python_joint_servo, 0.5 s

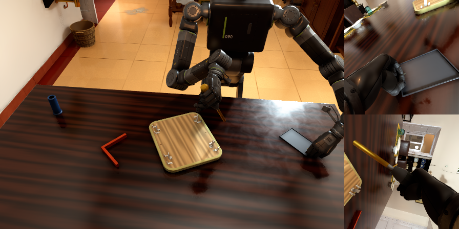R joints 40 11 -35 115 -21 -94 -22, 544 -170 274, 48 -71 -52, 86 50 10, 0, tips 13 54 118, 19 48 125, 5 37 118, -10 39 73, -22 37 70. L joints 35 49 -35 66 95 -65 -49, 482 346 -2, -18 -19 -97, -71 71 0, 0, tips 18 -39 105, 19 -52 107, 7 -44 68, -10 -41 60, -22 -40 55. Torso joints 304. Base. Camera 1299 -185 943, -73 -8 -68, -11 99 -1
right.servo_j([0.690, 0.198, -0.618, 2.016, -0.361, -1.636, -0.386])
right.gripper.move(0.000)
right.move_thumb(0.013, 0.054, 0.118)
right.move_index(0.019, 0.048, 0.125)
right.move_middle(0.005, 0.037, 0.118)
right.move_ring(-0.010, 0.039, 0.073)
right.move_little(-0.022, 0.037, 0.070)
left.servo_j([0.604, 0.847, -0.618, 1.148, 1.660, -1.132, -0.858])
left.gripper.move(0.000)
left.move_thumb(0.018, -0.039, 0.105)
left.move_index(0.019, -0.052, 0.107)
left.move_middle(0.007, -0.044, 0.068)
left.move_ring(-0.010, -0.041, 0.060)
left.move_little(-0.022, -0.040, 0.055)
torso.move(0.304)
base.move(0.000, 0.000, 0.000)

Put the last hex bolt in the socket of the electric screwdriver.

right.servo_j([0.692, 0.196, -0.614, 2.017, -0.356, -1.640, -0.387])
right.move_thumb(0.015, 0.065, 0.113)
right.move_index(0.020, 0.035, 0.119)
right.move_middle(0.005, 0.038, 0.118)
right.move_ring(-0.010, 0.040, 0.066)
right.move_little(-0.021, 0.039, 0.060)
left.servo_j([0.605, 0.870, -0.611, 1.193, 1.660, -1.144, -0.822])
left.move_thumb(0.019, -0.042, 0.104)
left.move_index(0.020, -0.048, 0.106)
left.move_middle(0.007, -0.045, 0.065)
left.move_ring(-0.010, -0.042, 0.058)
left.move_little(-0.022, -0.041, 0.053)
